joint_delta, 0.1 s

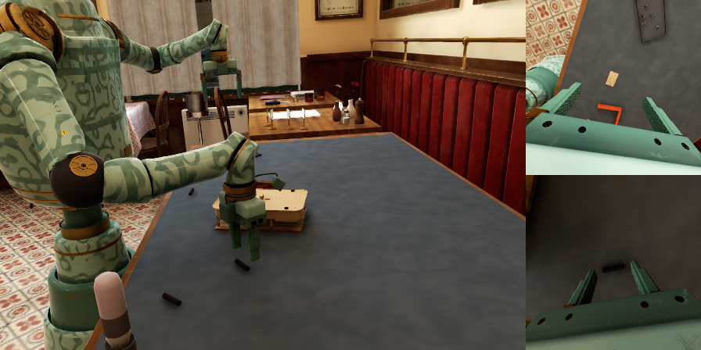R joints 33 36 -44 93 80 -110 39, 441 -258 42, 0 0 -100, 54 -84 0, 60. L joints 34 73 -19 116 131 -135 7, 380 417 285, 0 0 -100, 97 26 0, 110. Torso joints 372. Base. Camera 475 -1046 465, 2 95 -31, 100 -4 -6

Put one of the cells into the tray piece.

R483499498492474529481500 L500500499499500499500500 B500500500
